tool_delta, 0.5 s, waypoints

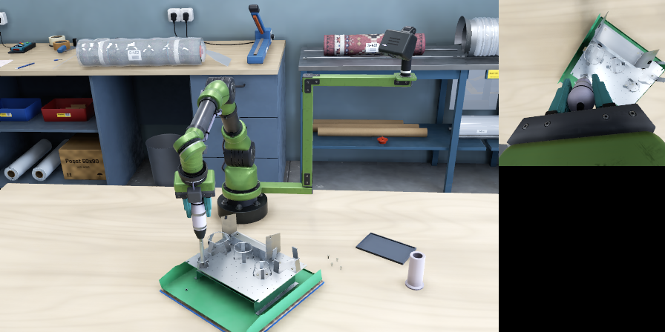R -154 671 1174, -1 95 32, 100 0 2, 38. Camera 907, -2 42 91, 100 4 0

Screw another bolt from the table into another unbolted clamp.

R499500503500500500490
